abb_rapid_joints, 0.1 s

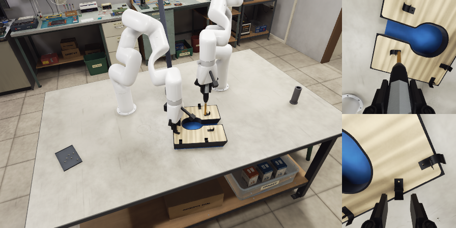R joints -63 -33 92 136 44 52 -44, 415 -117 101, 0 0 -100, 68 -73 0, 34. L joints 23 -19 16 136 6 63 36, 338 86 222, -1 0 -100, 0 -100 0, 31. Camera 1276 -384 923, -74 21 -64, 32 95 -6
T_ROB_R: MoveAbsJ [-62.8,-33.5,91.6,135.8,43.8,52.4,-43.9], vmax, fine, tool0;
T_ROB_R: g_MoveTo 34.0;
T_ROB_L: MoveAbsJ [23.4,-19.1,16.3,136.3,6.0,62.9,36.3], vmax, fine, tool0;
T_ROB_L: g_MoveTo 31.0;

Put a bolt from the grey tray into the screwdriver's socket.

T_ROB_L: MoveAbsJ [23.4,-18.8,16.2,136.0,6.1,63.5,35.9], vmax, fine, tool0;
T_ROB_L: g_MoveTo 0.0;
